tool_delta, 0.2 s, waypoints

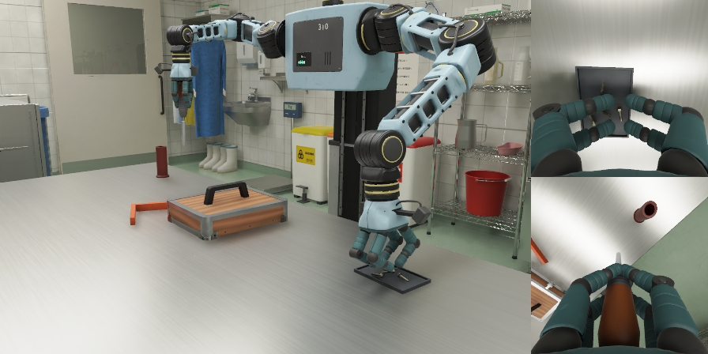R -278 96 1584, 0 100 0, 10 0 100, 0, tips 20 -3 130, 19 7 130, -19 5 130, -19 -7 130. L 215 347 777, 8 99 -10, -80 1 -59, 10, tips 19 13 109, 19 -13 109, -19 -13 109, -19 13 109. Base. Camera 366, 0 22 98, 100 1 0

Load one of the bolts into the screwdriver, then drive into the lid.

R500500499500500500500t498522484i500466475m500468475r500532476 L501501517499500501500t500500500i500500500m500500500r500500500 B500500500
